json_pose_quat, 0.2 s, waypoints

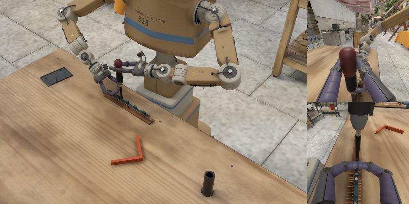R 372 -40 57, 12 86 -50, 99 -14 0, 0, tips 0 -7 129, 0 4 130. L 357 -30 227, 14 -99 -9, -99 -14 1, 12, tips 0 -8 150, 0 -36 157. Base. Camera 1352 844 1178, -61 -42 -67, -56 83 -1
{"right": {"position": [0.372, -0.040, 0.057], "rotation": [0.327, -0.655, -0.568, -0.377], "gripper": 0.000, "thumb": [0.000, -0.007, 0.129], "index": [0.000, 0.004, 0.130]}, "left": {"position": [0.357, -0.030, 0.227], "rotation": [0.446, 0.561, -0.480, 0.506], "gripper": 0.012, "thumb": [0.000, -0.008, 0.150], "index": [0.000, -0.036, 0.157]}, "base": [0.000, 0.000, 0.000]}

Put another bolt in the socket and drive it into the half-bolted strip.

{"right": {"thumb": [0.000, -0.005, 0.128], "index": [0.000, 0.000, 0.127]}, "left": {"position": [0.356, -0.030, 0.225], "rotation": [0.445, 0.561, -0.480, 0.506], "gripper": 0.000, "thumb": [0.007, -0.056, 0.111], "index": [-0.007, 0.024, 0.140]}}
